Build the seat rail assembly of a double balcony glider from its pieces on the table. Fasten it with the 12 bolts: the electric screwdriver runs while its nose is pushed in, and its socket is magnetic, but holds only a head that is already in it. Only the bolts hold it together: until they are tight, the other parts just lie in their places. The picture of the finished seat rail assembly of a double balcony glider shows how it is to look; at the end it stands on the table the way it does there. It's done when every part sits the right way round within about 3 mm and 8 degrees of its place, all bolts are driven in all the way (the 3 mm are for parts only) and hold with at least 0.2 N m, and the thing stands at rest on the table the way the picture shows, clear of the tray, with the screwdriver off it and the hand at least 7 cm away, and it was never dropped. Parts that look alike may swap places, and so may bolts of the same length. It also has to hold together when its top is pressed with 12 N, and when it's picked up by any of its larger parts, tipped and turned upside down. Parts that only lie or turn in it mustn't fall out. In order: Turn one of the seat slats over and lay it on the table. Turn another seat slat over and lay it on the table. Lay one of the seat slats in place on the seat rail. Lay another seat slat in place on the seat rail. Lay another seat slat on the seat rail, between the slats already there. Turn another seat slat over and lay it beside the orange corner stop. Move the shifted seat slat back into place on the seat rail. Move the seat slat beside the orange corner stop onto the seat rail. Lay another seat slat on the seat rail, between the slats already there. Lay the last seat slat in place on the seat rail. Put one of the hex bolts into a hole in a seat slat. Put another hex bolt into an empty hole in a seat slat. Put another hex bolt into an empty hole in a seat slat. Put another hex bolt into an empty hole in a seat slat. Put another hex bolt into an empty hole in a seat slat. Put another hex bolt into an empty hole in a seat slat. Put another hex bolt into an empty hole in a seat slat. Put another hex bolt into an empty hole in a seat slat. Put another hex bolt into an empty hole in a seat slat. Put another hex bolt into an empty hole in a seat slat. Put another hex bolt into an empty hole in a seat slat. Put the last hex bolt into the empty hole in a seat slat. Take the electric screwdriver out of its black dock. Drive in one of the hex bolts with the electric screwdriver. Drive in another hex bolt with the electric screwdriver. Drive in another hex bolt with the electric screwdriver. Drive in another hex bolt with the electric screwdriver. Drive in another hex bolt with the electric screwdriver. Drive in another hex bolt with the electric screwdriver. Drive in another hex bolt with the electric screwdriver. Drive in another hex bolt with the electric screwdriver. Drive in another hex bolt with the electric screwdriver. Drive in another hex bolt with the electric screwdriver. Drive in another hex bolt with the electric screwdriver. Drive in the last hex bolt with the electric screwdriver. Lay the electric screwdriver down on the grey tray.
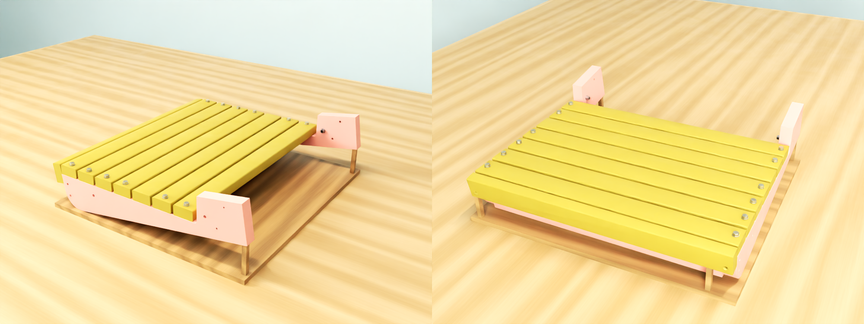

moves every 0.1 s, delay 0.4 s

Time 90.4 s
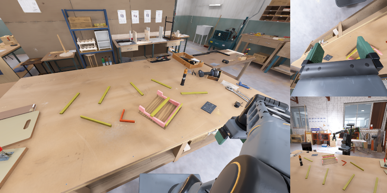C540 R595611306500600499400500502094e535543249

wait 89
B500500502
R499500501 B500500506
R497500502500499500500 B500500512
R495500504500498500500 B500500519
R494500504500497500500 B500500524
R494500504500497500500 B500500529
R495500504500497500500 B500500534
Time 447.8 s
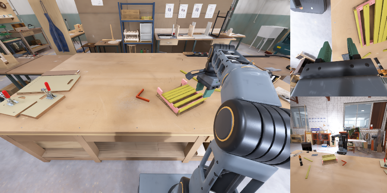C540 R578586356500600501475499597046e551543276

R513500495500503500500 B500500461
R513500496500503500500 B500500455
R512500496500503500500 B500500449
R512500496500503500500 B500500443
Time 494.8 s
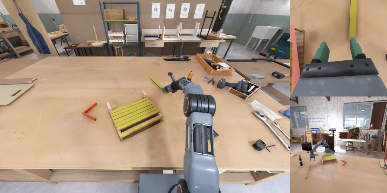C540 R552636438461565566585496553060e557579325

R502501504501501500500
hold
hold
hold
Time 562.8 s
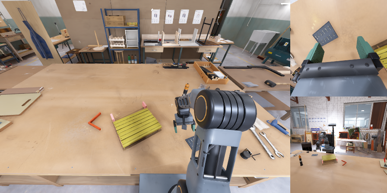C540 R571652342518592465402518496094e551551296

R534513496494490505500
R525510497496493503500
R516507498
R509504499499499500500
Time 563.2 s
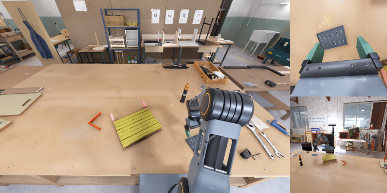C540 R589659339517588455404504473094e561557303

hold
hold
hold
R500500500
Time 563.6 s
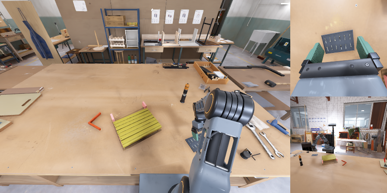C540 R597662338517586453406500467094e565560305

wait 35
R501499501499500500460
R502498503497500499460
R504500506492500497460
R507504509485499495500
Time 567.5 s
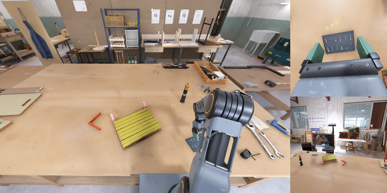C540 R597662338517586452406500467094e565560306

R509511511480499493460
R510519514477499491460
R510525515477499491460
R510529514479499492460
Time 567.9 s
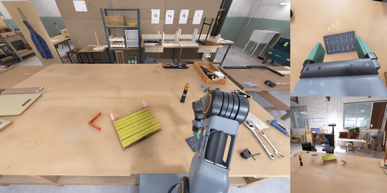C540 R599662341520579442406500466079e566565312

R509528511484499494464
R506525507491499496500
R503519503496500498500
R501512501
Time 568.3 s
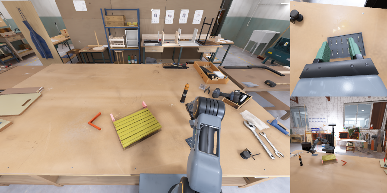C540 R603670346528556422406500466048e568582324

R501506500
hold
R500501500
hold
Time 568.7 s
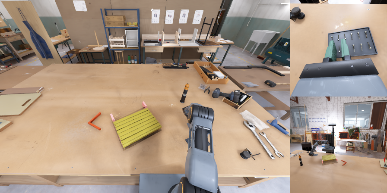C540 R605680349531544416406500466016e569601331

hold
hold
hold
hold
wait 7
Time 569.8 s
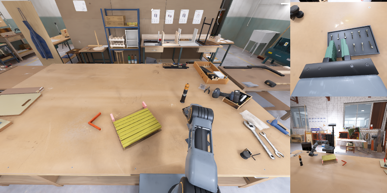C540 R605681349531544416406500465016e570602331

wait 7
R500500500499499500496
hold
R501501500500498500500
R502502499
R501502499500499500500
R501503500
R500504500
R500504500
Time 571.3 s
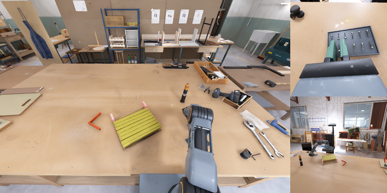C540 R606682349533544416407500463012e569602332

R500504500
hold
hold
hold
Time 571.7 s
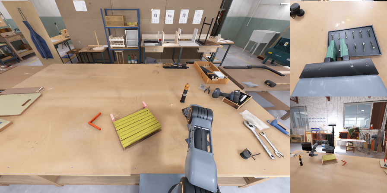C540 R606683349533544416407500463012e569603332

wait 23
R500501500500500500487
hold
hold
hold
hold
hold
hold
